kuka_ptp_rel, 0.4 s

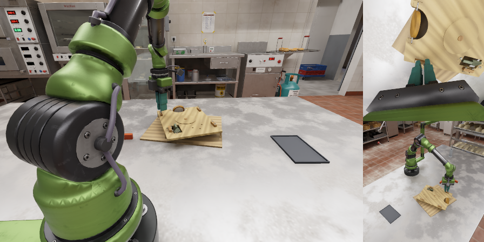R joints 25 41 27 87 -39 67 -140, 480 -60 73, 0 0 -100, -79 -62 0, 11. Camera -174 -122 314, 90 -2 -43, -3 -100 -1

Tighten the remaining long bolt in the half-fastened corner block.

PTP_REL {A1 0.05, A2 0.01, A3 -0.04, A4 0.48, A5 0.10, A6 -0.58, A7 0.30}
